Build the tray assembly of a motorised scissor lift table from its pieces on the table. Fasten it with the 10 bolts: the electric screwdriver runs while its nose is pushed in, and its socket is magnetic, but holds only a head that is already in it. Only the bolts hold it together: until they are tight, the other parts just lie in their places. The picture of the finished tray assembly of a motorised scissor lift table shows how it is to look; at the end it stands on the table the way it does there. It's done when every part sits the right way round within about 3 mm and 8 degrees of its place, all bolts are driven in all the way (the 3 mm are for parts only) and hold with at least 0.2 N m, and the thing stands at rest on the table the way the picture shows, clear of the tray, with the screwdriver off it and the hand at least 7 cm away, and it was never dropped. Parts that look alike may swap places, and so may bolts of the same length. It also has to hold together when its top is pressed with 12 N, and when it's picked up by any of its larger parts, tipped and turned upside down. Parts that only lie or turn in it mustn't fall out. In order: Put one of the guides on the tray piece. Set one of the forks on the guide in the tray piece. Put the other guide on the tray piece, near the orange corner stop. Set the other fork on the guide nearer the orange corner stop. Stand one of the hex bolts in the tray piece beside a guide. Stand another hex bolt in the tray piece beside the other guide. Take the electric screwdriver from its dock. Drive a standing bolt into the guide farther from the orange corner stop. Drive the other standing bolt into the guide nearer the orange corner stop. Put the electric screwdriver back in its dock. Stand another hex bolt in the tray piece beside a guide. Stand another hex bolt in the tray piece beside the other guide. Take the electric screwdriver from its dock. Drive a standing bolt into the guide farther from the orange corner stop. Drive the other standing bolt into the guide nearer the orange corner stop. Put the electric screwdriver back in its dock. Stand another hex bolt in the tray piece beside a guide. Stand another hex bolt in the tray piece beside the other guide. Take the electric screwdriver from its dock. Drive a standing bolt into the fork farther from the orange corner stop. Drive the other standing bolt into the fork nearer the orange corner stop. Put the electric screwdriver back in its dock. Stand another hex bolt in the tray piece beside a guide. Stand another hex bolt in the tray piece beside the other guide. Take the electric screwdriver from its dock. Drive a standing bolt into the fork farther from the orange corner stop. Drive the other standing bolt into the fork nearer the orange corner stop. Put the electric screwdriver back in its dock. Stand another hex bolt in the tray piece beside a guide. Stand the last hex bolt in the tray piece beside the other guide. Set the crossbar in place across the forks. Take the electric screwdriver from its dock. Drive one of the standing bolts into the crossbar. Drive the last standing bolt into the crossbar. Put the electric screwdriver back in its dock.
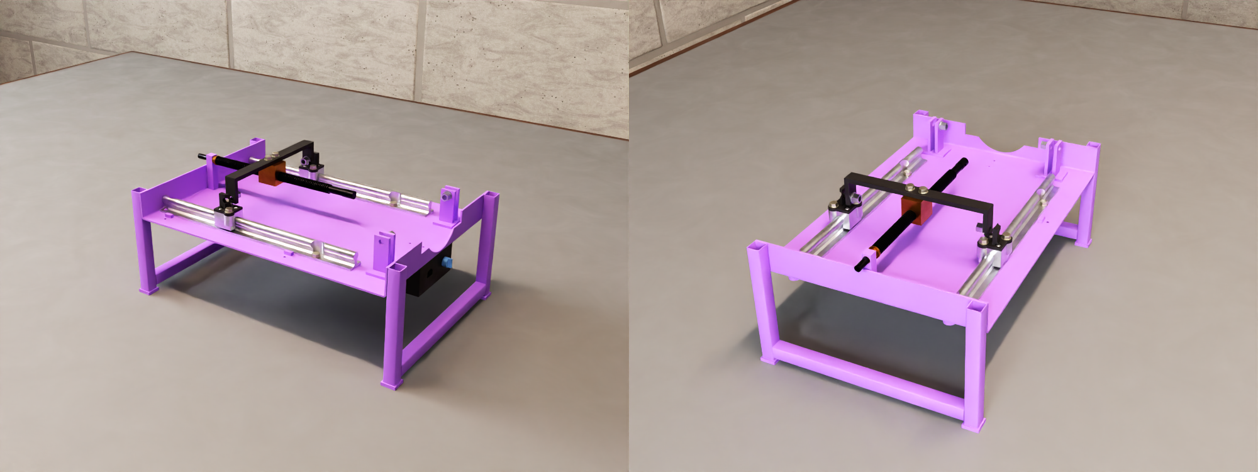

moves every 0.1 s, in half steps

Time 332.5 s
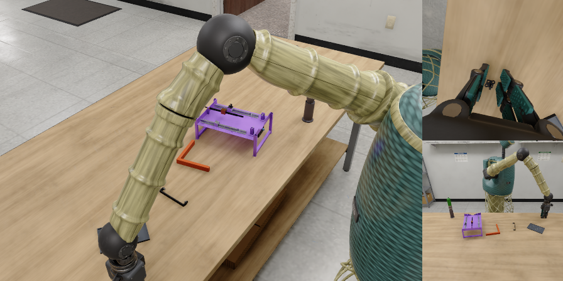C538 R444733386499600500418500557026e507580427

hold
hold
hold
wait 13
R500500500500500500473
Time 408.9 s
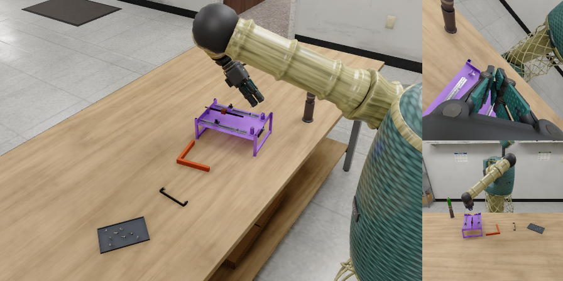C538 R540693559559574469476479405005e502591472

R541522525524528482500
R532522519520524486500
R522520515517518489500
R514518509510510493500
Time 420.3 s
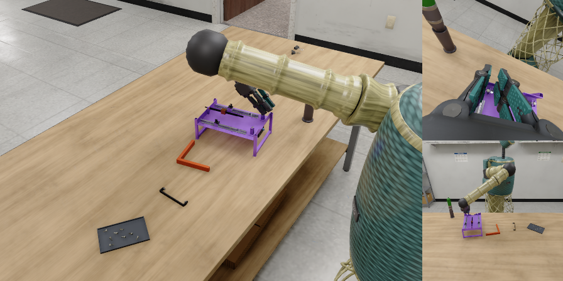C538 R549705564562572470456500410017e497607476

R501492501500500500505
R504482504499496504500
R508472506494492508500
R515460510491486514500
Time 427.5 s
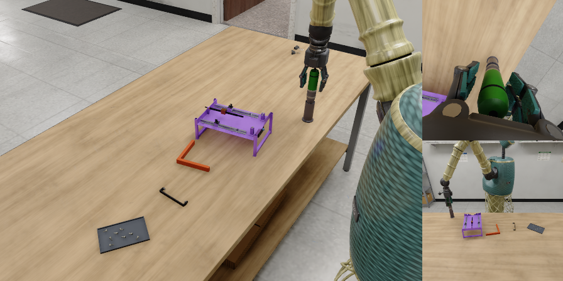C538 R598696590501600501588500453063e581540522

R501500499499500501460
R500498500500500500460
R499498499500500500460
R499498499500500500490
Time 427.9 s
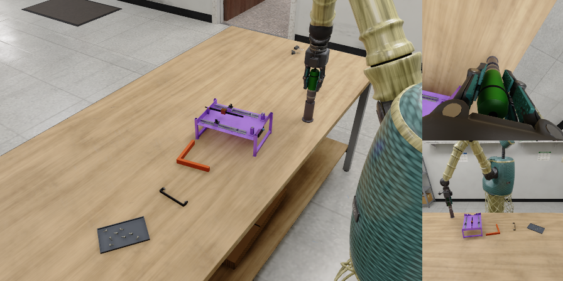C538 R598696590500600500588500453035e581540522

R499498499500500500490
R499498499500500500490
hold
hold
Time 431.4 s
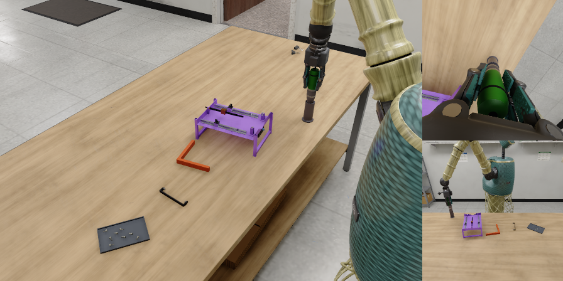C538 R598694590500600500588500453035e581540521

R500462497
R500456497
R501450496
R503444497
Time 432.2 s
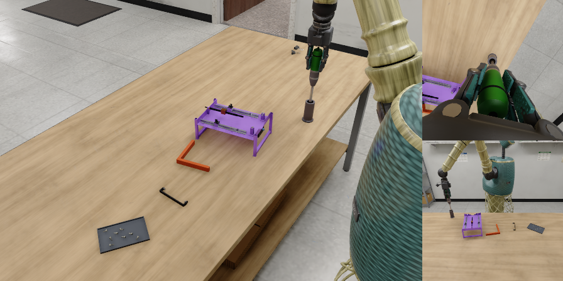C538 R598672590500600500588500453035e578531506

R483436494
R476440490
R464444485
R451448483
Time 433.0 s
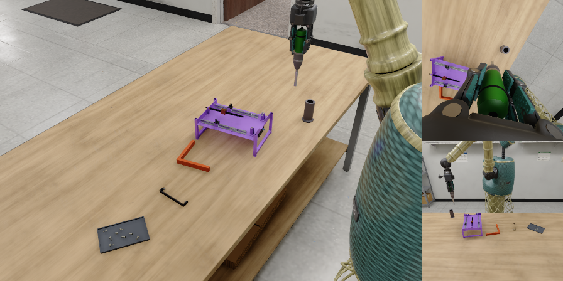C538 R577651582500600500588500453035e566527483

R422494459e461506451
R425510453
R429520452
R434524455
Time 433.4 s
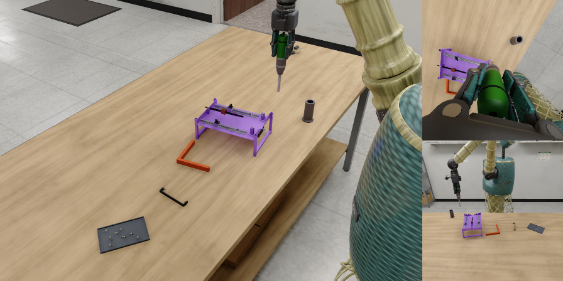C538 R560653573501600500588500453035e558529473

R448532464
R458540471500500503500
R471542478e480512502
R482536484
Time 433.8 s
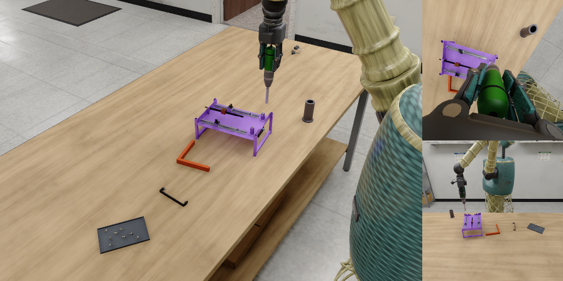C538 R550661567500600500588500453035e552532471

R489528488
R493522493
R497514497
R500508500
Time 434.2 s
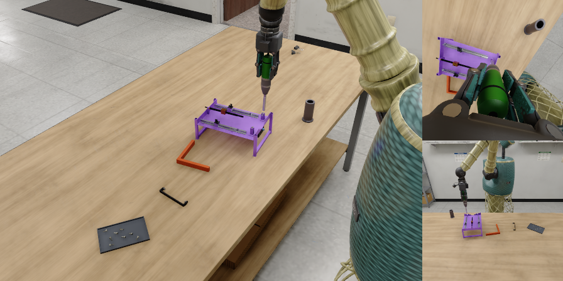C538 R548668565499600500588500453035e550533473

hold
R500498497
hold
hold
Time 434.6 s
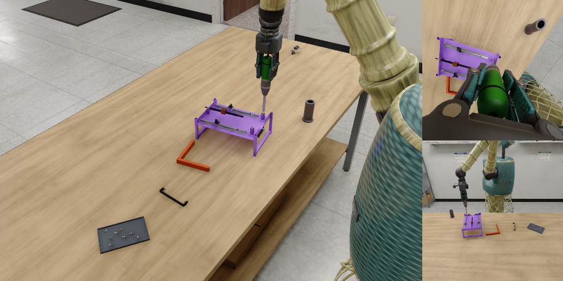C538 R548669565499600500588501453035e550534473

hold
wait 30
R500498497
R500502497
R500504497
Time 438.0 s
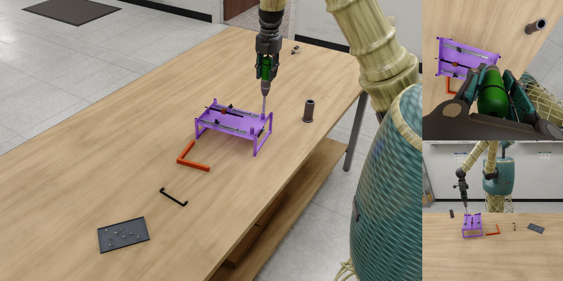C538 R548669565499600500588501453035e550534473

R499506499
R499506499
R499504499
R499508499
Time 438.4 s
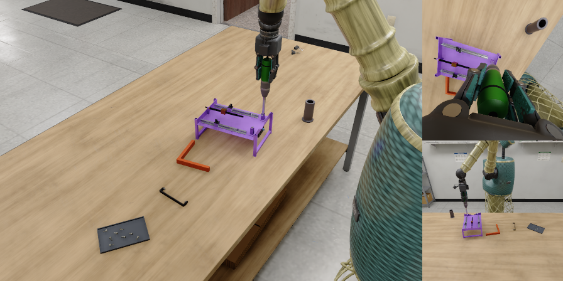C538 R548670565500600500588500453035e549534474

R500510500
R500508500
hold
hold
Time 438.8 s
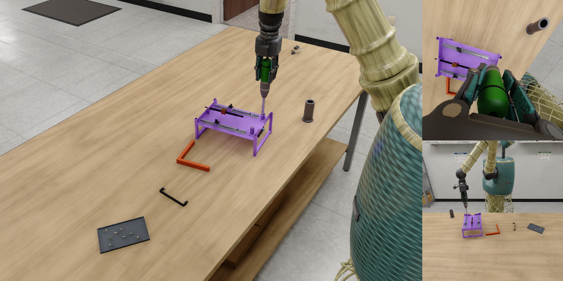C538 R547671565499600501588501453035e550534475

hold
hold
hold
hold
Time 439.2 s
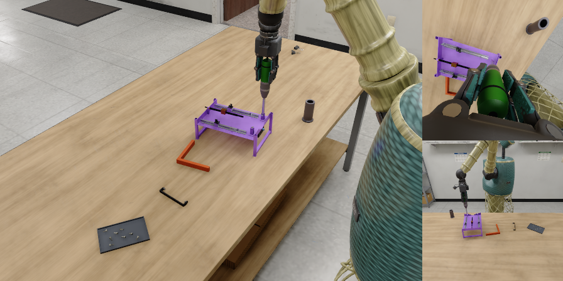C538 R547671565499600500588501453035e549534475

hold
R500504500
hold
hold
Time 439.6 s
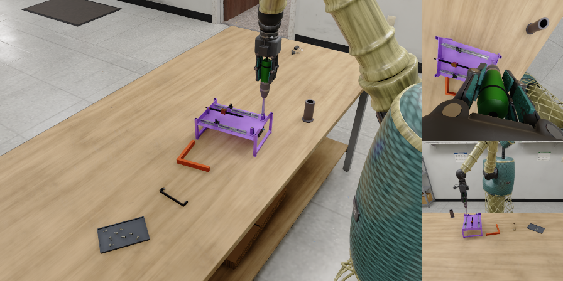C538 R547671565499600500588501453035e549534475

R501502499
R500498500
R500490500
R501484499
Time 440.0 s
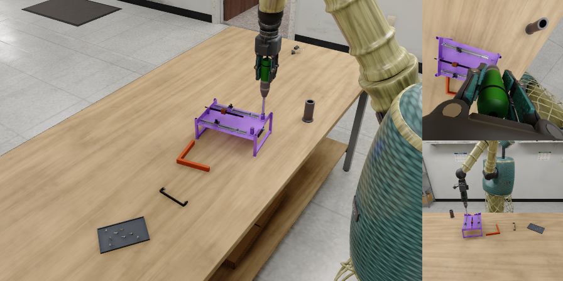C538 R547670565499600500588501453035e549534474

R500472500
R497462500
R490458504
R481460510
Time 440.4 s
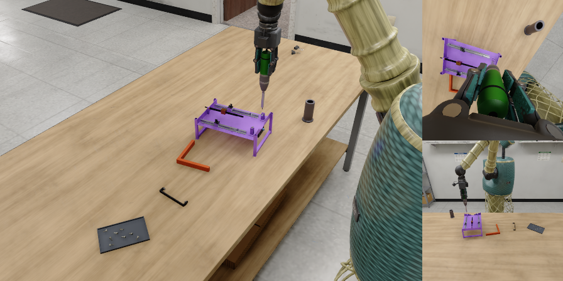C538 R546663566499600500588501453035e550533471

R476470512
R474484511499500499500
R473498512
R474512514
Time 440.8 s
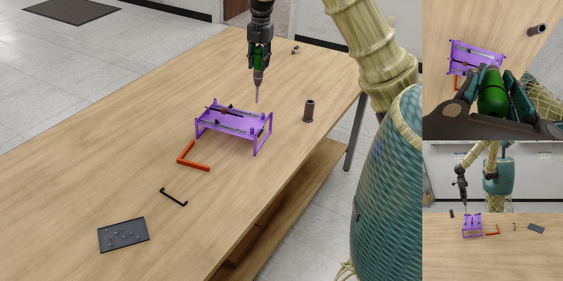C538 R540661569500600499588499453035e548534471

R474524514501500499500
R477532511e474524519
R483534508
R494532503
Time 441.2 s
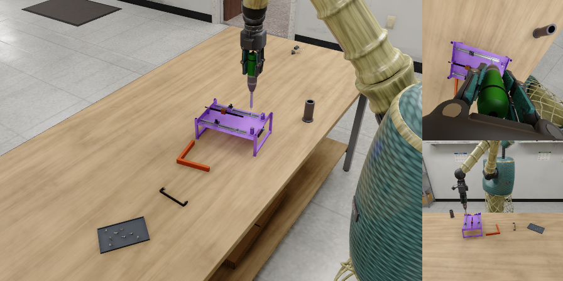C538 R535669572501600500588499453035e543539475

R500528500
R500520497
R499512499
R499508499
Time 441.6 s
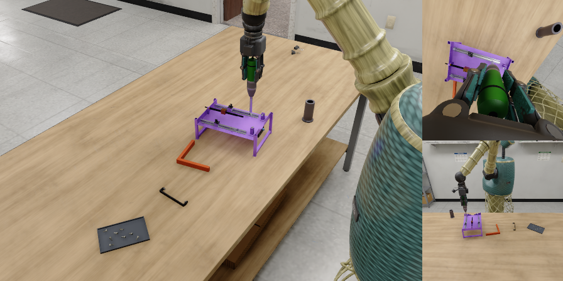C538 R535674572501600500588499453035e542541478

hold
R501498499
hold
hold
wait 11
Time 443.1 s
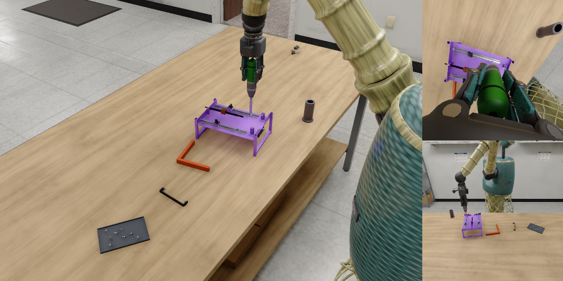C538 R535674572501600500588499453035e542541479

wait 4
R500498497
hold
R500502497
R500504497
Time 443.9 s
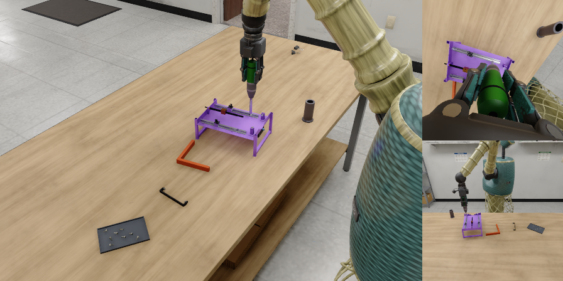C538 R535675572501600500588499453035e541541479

R500506497
R501506499
R501506499
R500506497
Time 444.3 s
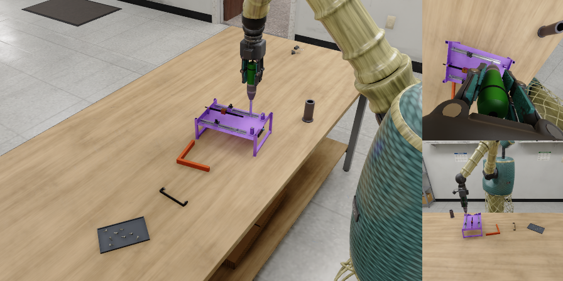C538 R535677572501600500588499453035e541542480

R500496497
hold
hold
hold
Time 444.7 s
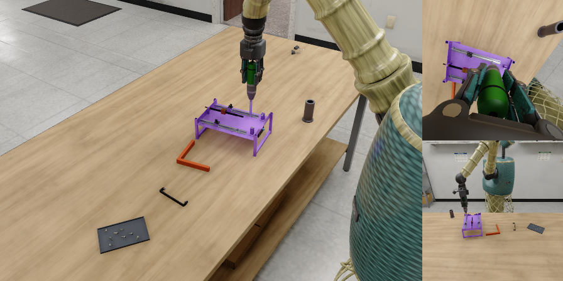C538 R535677572501600500588499453035e541541480

hold
hold
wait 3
R501500499
R501502499
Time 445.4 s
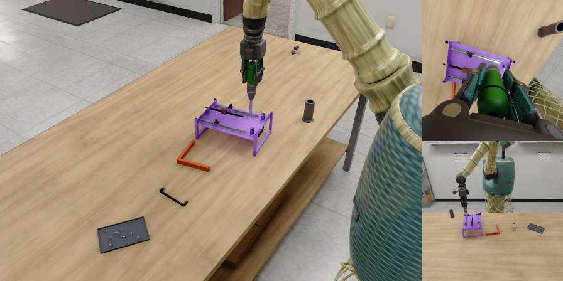C538 R535677571501600500588499453035e542541480

R501504499
hold
R499504499
hold
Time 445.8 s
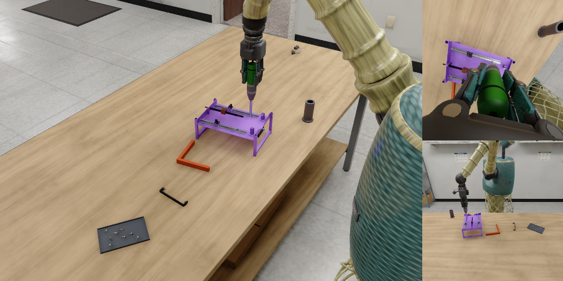C538 R535677571501600500588499453035e541541480

R500504497
R501504499
hold
R500506500
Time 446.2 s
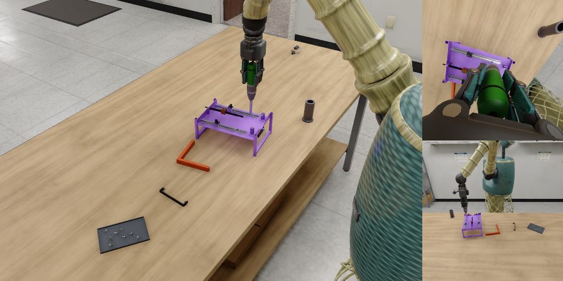C538 R536677572501600500588500453035e541541480

hold
R500504497
R500504497
hold
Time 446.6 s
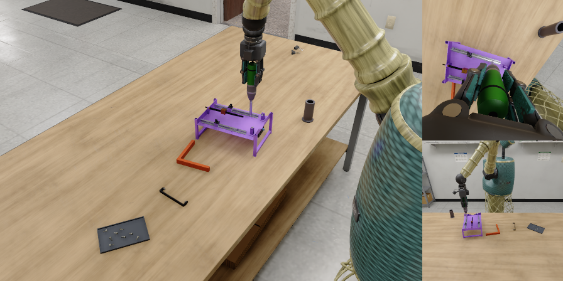C538 R535677571501600501588500453035e541542480

hold
R501506499
hold
hold
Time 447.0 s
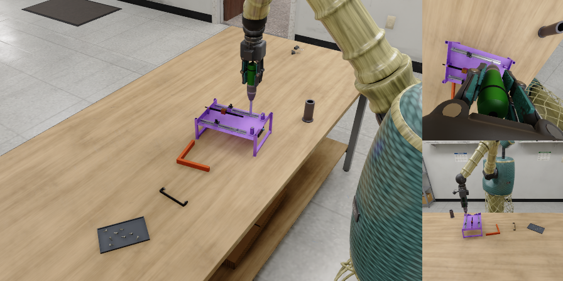C538 R536677572501600501588500453035e541542480

hold
R499506499
hold
hold
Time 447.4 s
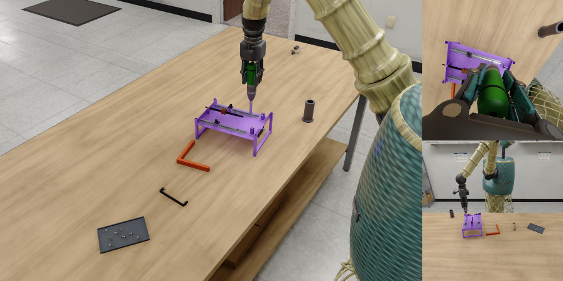C538 R535678572501600500588499453035e541542480

hold
hold
hold
hold
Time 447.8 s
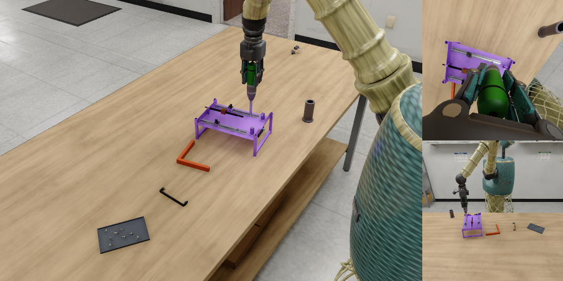C538 R535678572501600500588499453035e541542480

R500506497
hold
hold
hold
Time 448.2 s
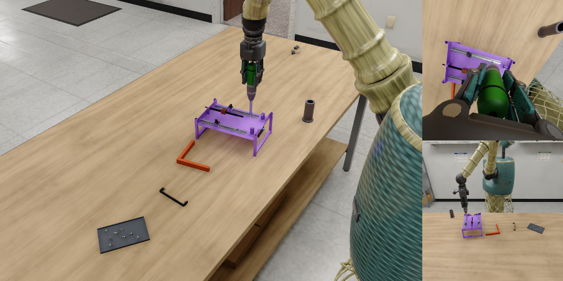C538 R535678571501600501588500453035e541542480

hold
hold
hold
hold
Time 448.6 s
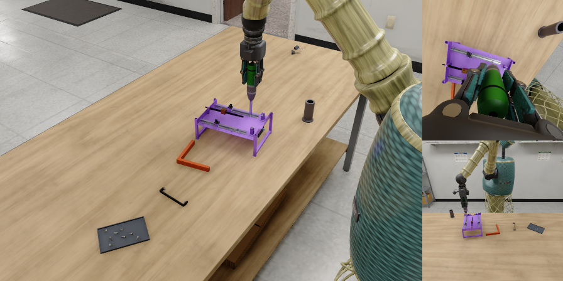C538 R535678571501600501588500453035e541542480

hold
hold
hold
hold
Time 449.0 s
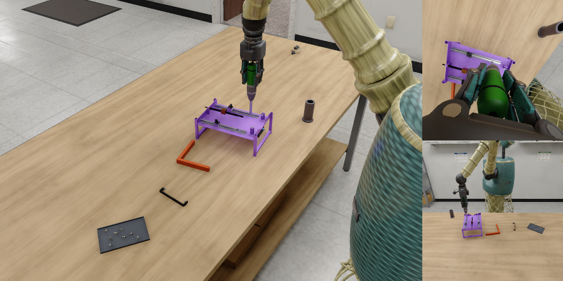C538 R535678571501600501588500453035e541542480

hold
hold
hold
hold
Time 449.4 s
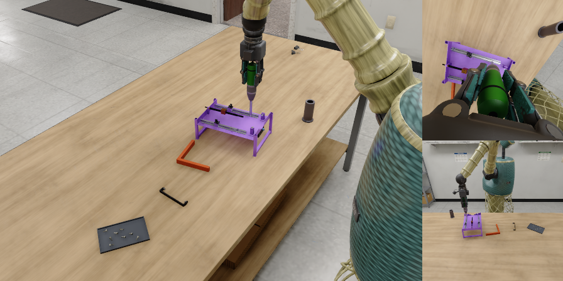C538 R535678571501600501588500453035e541542480

hold
R501508499
hold
hold
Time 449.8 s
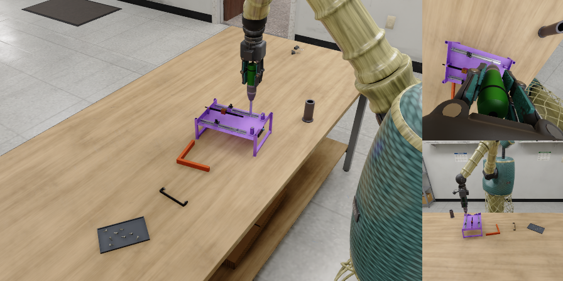C538 R536678572501600501588500453035e541542481

hold
hold
Re596456568
hold
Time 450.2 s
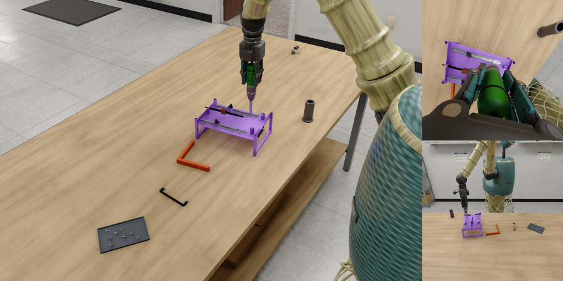C538 R535678571502600501588499453035e548538485

hold
R499504499
R494500497
R500496500
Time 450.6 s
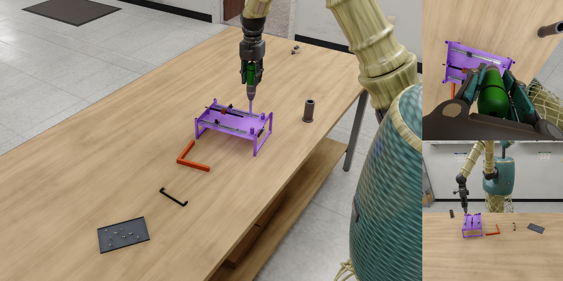C538 R535677571502600501588499453035e553536488

R504494501
R504494501
R500490500
hold
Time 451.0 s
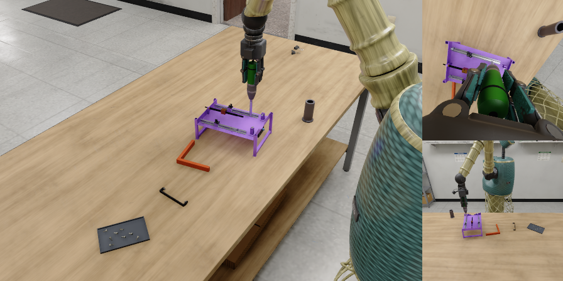C538 R536676572501600499588499453035e555535488

R500490497
hold
hold
hold
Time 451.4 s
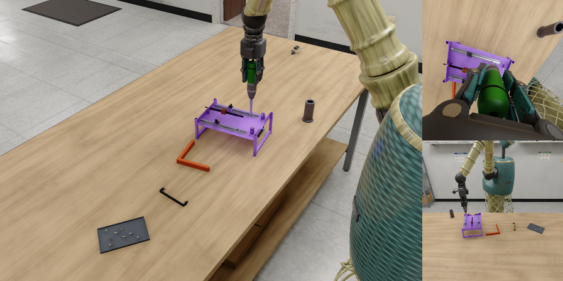C538 R536676572501600500588499453035e554535487

hold
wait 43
R500496497
R499498496
R499502496
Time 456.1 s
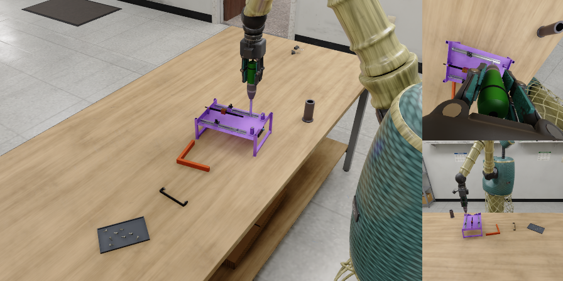C538 R535676572501600500588499453035e554535487

R500504497
R501496499
hold
hold
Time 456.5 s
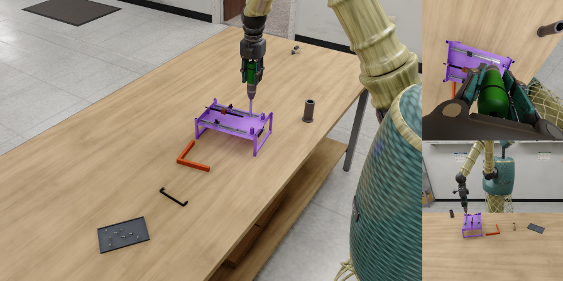C538 R535676571501600500588499453035e554535487

hold
hold
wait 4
R499500499
R499504499
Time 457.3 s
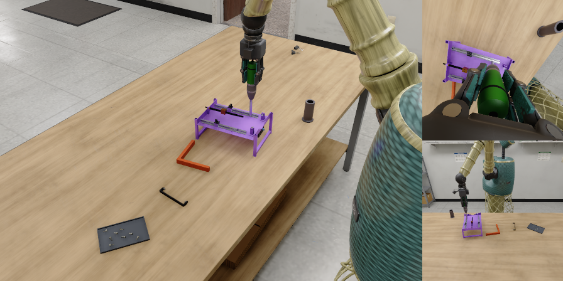C538 R535676571501600500588499453035e554535487

R499506499
R500506500
hold
R501504499
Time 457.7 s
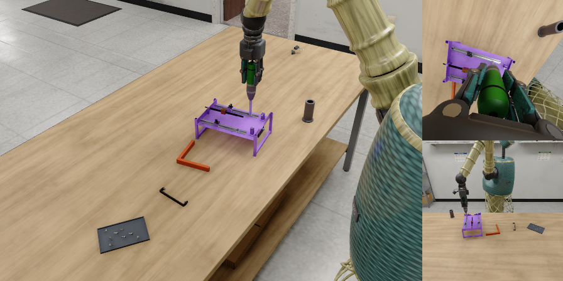C538 R535677571501600500588499453035e554535488

hold
hold
R500506497
hold
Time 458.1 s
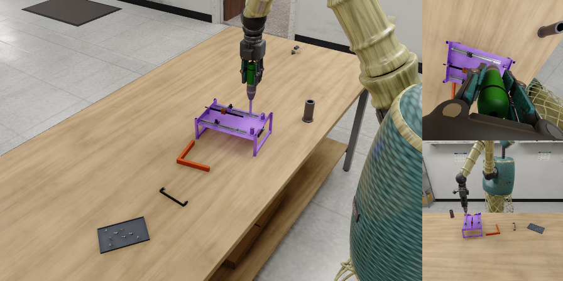C538 R535677571501600500588499453035e554535487

hold
R501504499
hold
hold
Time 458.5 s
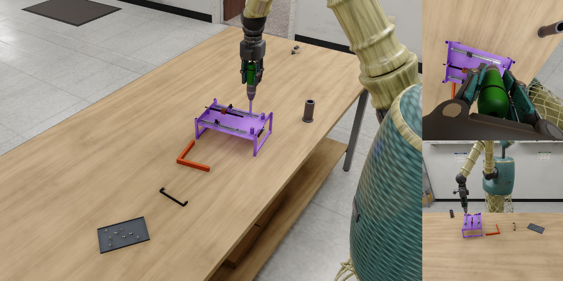C538 R535677571501600501588499453035e554535488

R501506499
hold
hold
hold
